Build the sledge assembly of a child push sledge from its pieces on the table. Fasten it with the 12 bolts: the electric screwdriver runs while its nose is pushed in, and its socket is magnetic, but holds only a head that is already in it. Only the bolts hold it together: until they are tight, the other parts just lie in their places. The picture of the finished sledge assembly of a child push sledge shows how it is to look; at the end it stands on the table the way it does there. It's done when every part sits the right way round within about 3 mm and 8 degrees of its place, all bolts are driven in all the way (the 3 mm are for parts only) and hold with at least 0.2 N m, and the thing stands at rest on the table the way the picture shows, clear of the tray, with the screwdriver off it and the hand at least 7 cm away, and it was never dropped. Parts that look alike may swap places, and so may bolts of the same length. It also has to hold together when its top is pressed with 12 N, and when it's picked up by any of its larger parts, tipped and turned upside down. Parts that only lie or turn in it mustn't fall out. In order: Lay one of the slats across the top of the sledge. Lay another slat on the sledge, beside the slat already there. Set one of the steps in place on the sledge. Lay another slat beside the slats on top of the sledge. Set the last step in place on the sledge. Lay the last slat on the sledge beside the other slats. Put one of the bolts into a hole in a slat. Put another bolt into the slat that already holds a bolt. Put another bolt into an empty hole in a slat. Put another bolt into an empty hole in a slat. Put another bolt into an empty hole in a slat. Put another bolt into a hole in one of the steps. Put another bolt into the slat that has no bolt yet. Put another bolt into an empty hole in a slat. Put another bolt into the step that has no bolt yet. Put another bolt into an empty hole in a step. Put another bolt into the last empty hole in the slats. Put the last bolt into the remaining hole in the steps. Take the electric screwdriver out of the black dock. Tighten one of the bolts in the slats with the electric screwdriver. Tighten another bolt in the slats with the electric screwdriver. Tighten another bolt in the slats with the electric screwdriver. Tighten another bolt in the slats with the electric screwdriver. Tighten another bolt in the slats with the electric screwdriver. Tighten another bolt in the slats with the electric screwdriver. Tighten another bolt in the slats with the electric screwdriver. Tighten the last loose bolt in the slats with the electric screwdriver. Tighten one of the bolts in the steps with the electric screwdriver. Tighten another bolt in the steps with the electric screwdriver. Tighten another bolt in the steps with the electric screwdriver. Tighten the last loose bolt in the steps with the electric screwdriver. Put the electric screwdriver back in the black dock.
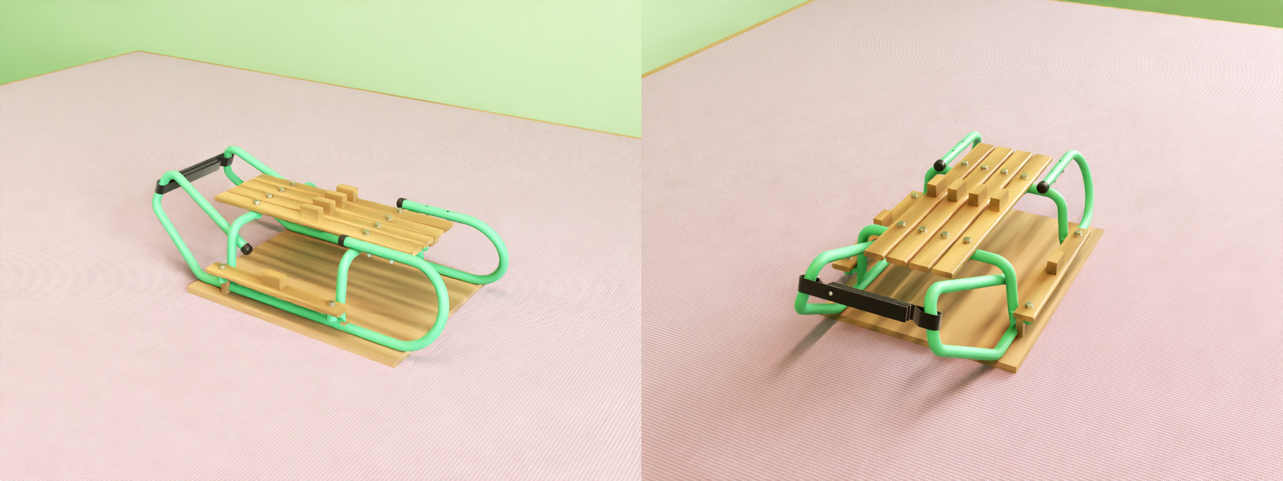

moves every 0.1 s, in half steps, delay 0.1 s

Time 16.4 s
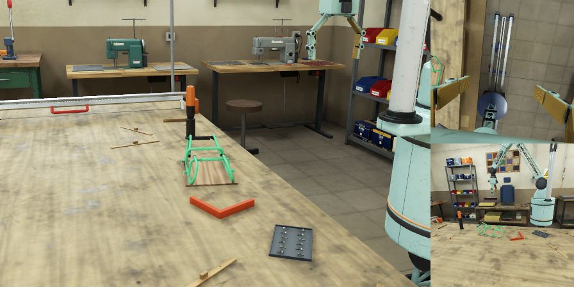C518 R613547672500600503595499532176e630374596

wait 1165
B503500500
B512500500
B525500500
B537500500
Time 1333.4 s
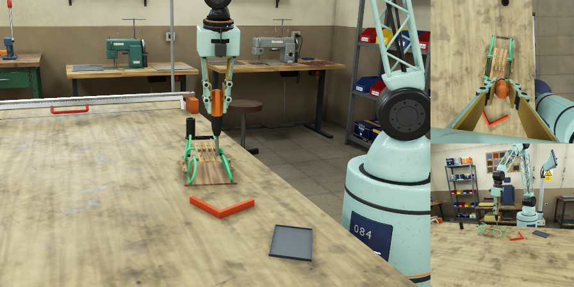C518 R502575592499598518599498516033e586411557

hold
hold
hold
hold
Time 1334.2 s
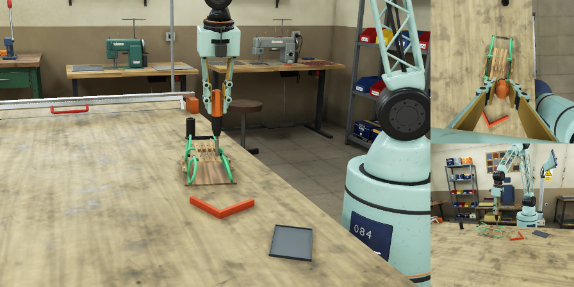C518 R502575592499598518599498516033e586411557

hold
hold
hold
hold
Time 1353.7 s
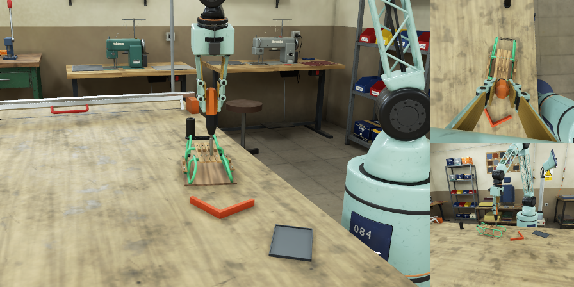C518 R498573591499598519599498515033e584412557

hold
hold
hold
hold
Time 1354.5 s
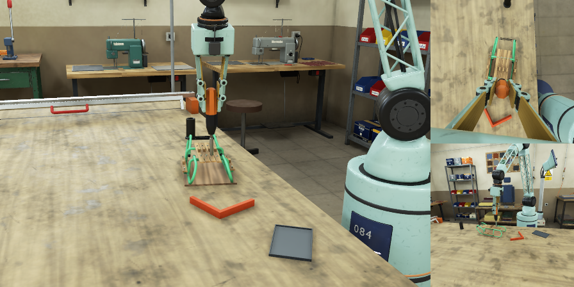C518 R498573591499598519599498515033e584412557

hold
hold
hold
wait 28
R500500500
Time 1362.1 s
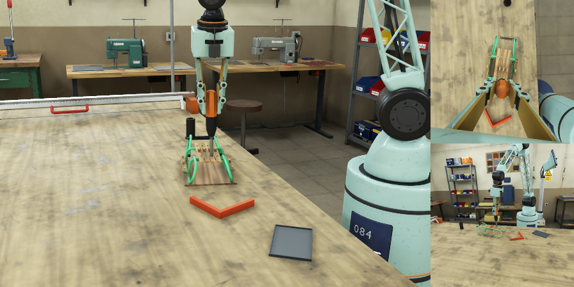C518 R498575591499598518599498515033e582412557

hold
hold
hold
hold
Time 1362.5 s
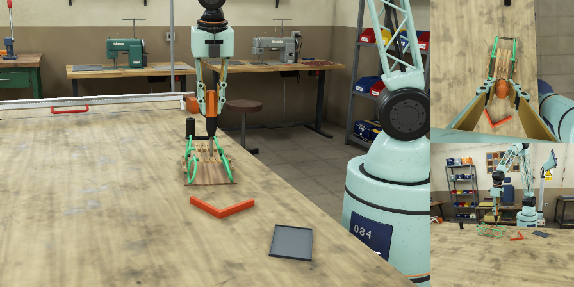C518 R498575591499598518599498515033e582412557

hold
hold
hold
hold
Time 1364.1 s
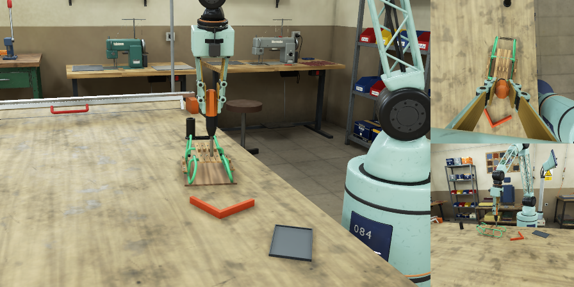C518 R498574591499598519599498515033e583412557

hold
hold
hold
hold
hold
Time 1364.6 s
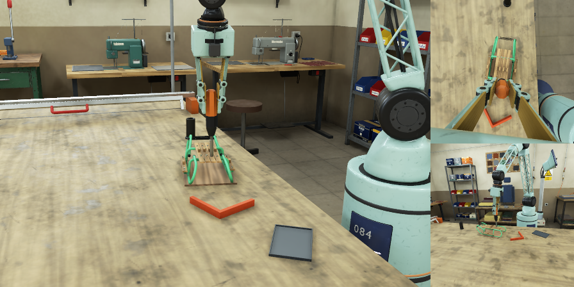C518 R498574591499598519599498515033e583412557

hold
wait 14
R497500506500500500500
R496502513496500499500
R497502519493500499500
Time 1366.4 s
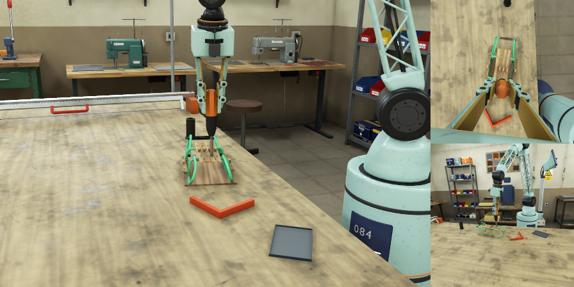C518 R498574591500599517599498515033e582412558

R497504521492500500500
R497504524492500500500
R496504526492500500500
R496504526492500500500
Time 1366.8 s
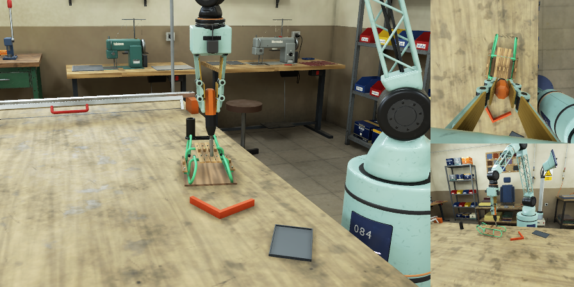C518 R497575596502600505599498516033e579414564

R499506526492500500500
R497506524493502499500
R497506524493502499500
R497508524493500499500
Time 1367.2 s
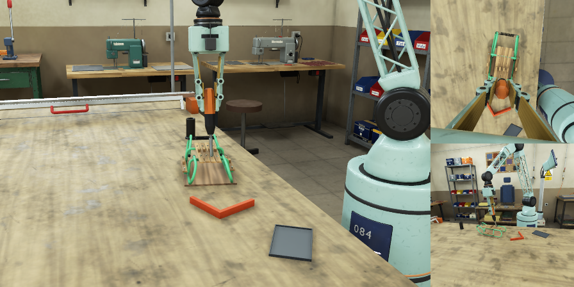C518 R496576601503600493599498515033e574417572

R497508524493500499500
R497508524494500500500
R498508523494500500500
R498508523494500500500
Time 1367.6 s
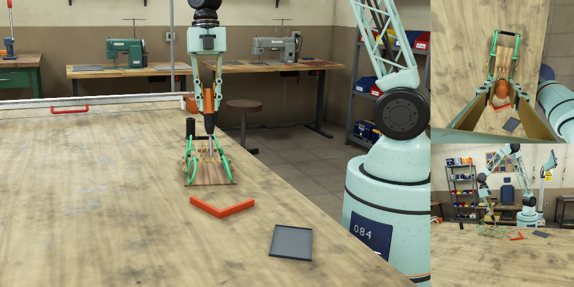C518 R495577605505598482599498516033e570420579

R498510520493502499500
R497508516493500499500
R499506510494500500500
R500504506497500500500
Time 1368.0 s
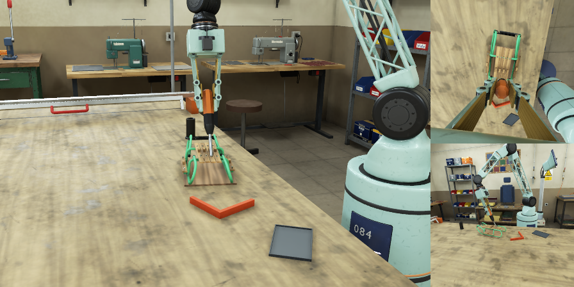C518 R495579610506596473599499516033e566424587

R501498501
R500494497
R500490497
R496482499501500501500
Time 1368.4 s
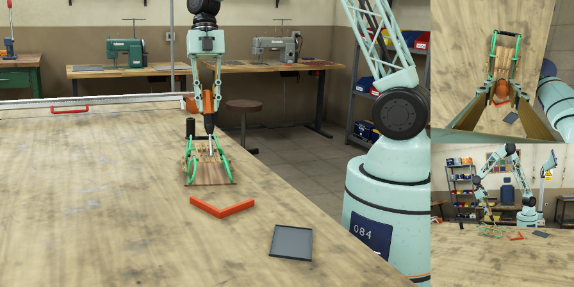C518 R495578610505596473599499516033e567423586

R492472500503500500500
R483472501507500501500
R476482500509500502500
R479492497507500501500
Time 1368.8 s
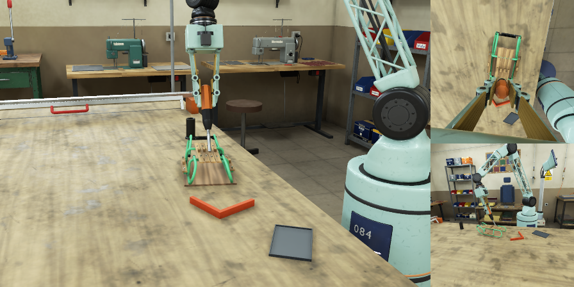C518 R492574610505597477599499516033e568422583

R486496498504500501500
hold
R499496501500500503500
R500498500
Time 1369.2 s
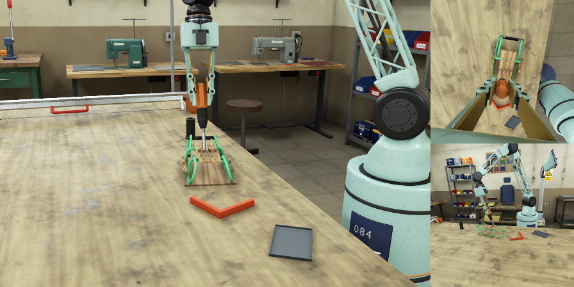C518 R490573610504598480599499516033e568422581

hold
hold
hold
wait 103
R505500494
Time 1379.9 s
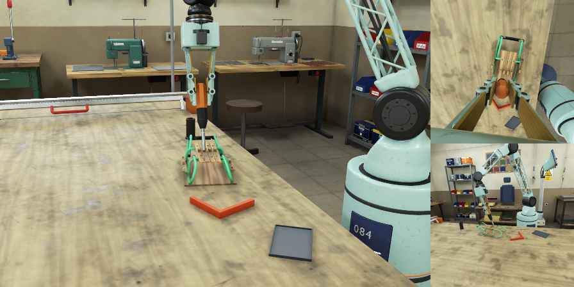C518 R490573609503598480599500516033e568421581

R508504485
R509506484
R506504487
R505502491
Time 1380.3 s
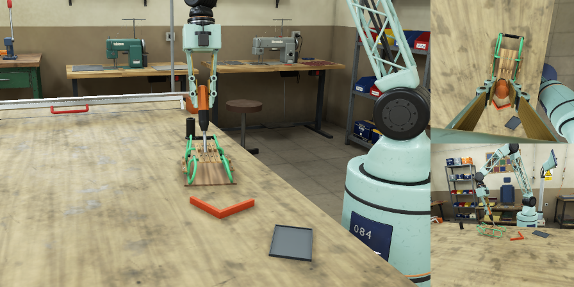C518 R491575607503598480599500516033e569421580

R503502497
R500502500
hold
R499500499
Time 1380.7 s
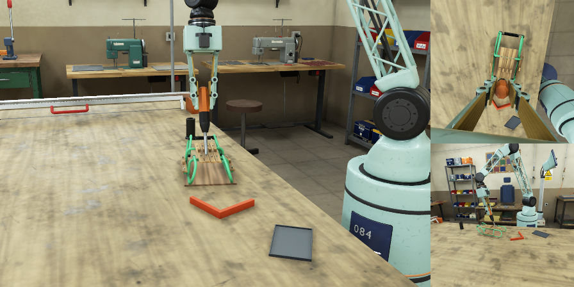C518 R491576606503598480599500516033e569421580

R500498497
R500498494
hold
R501496493501500501500
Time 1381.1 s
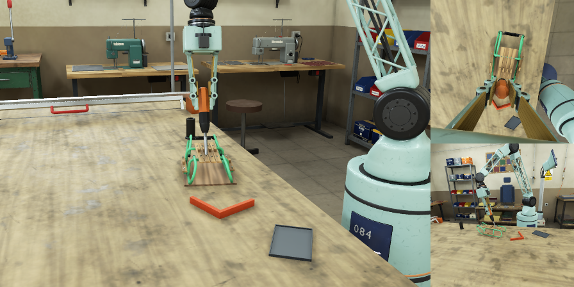C518 R491576605504598481599500516033e569421579

R502496489504500501500
R503492481510500501500
R504492477513500501500
R504492474514502502500
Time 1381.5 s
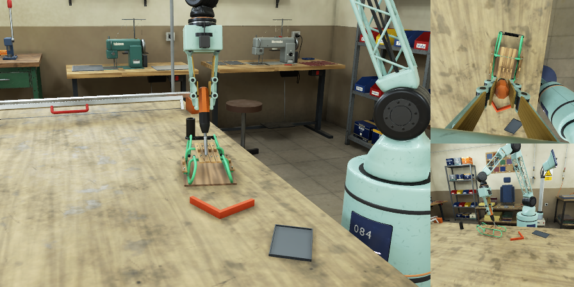C518 R492575602502599489599499516033e572418573

R504492474514500502500
R503494476513500501500
R503496476513500501500
R504494474513500501500
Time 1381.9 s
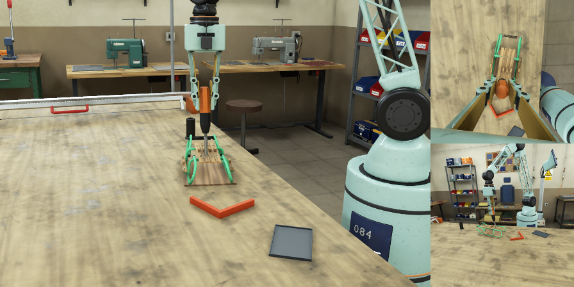C518 R493574596500600502599499515033e577415565

R504496474513500501500
R503496476511500499500
R502498477511500499500
R502498483511500499500
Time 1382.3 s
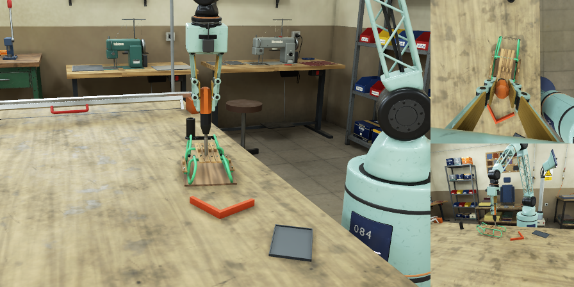C518 R493573591499599514599499515033e580413559

R501498487508500500500
hold
hold
R502498504
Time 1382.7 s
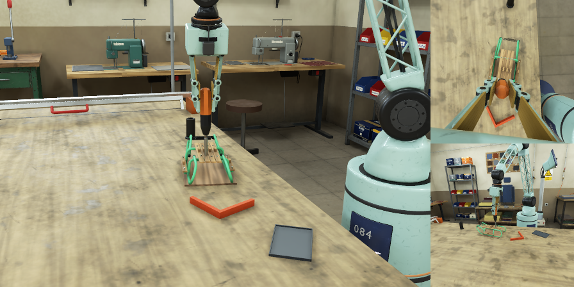C518 R493573590499598518599498515033e581413557

hold
R500500500
hold
R500500500
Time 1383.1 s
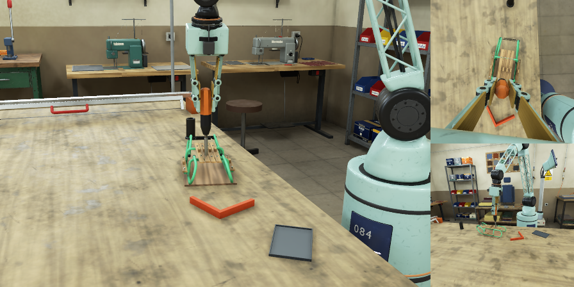C518 R493573590499598518599498515033e581413557

hold
hold
hold
hold
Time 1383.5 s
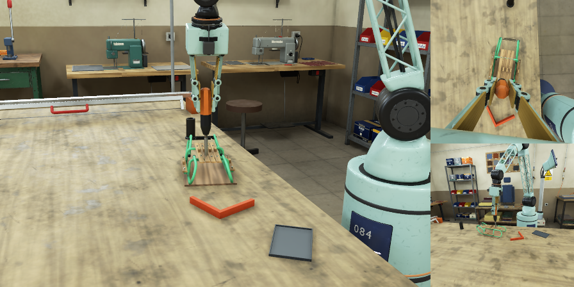C518 R493573590499598518599498515033e581413557

hold
hold
hold
hold
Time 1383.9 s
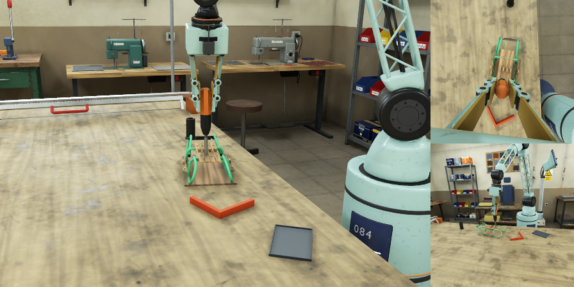C518 R493573590499598518599498515033e581413557

hold
hold
hold
hold
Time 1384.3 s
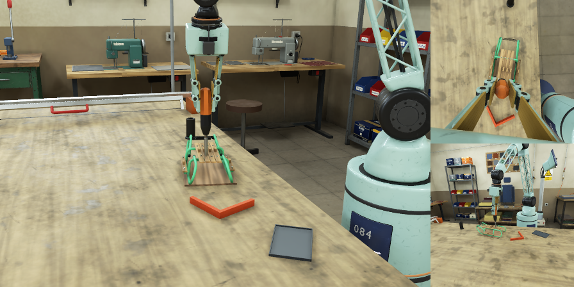C518 R493573590499598518599498515033e581413557

hold
hold
hold
hold
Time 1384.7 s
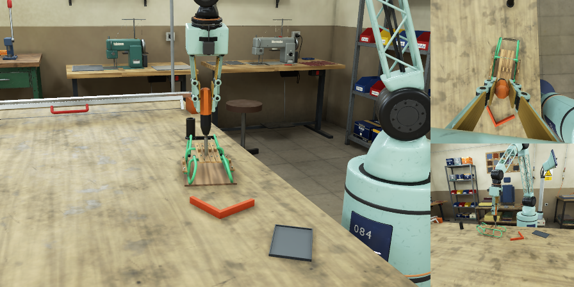C518 R493573590499598518599498515033e581413557

hold
hold
hold
hold
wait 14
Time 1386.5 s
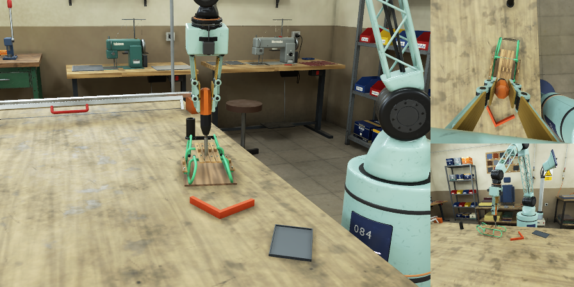C518 R493573590499598518599498515033e581413557

hold
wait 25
R500502500
R499504501
R497506500
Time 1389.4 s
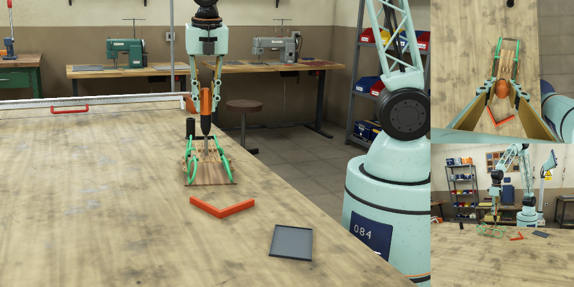C518 R493573590499598518599498515033e580413557

R500508500
R500508500
hold
hold
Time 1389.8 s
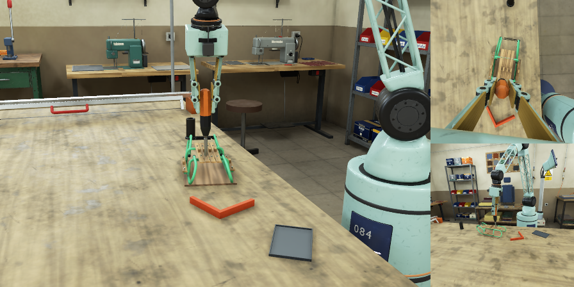C518 R493574590499598518599498515033e580413557

hold
hold
hold
R500506500
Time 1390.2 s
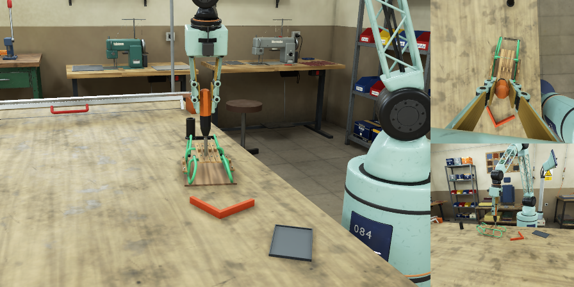C518 R493574590499598518599498515033e580413557

hold
hold
hold
hold
